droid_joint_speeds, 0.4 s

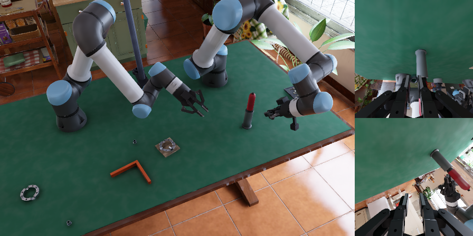R joints 53 31 118 205 104 -135, 406 162 910, 68 50 -53, -22 83 50, 22. L joints -17 29 84 68 92 -2, 544 439 903, -68 -17 -71, 25 -97 -1, 16. Camera 1264 -281 1825, -66 25 -71, 38 92 -4

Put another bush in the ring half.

[0.00, 0.00, 0.00, 0.00, 0.00, 0.00, 0.74, 0.29, 0.49, -0.60, -0.80, -0.25, 0.16, 0.89]
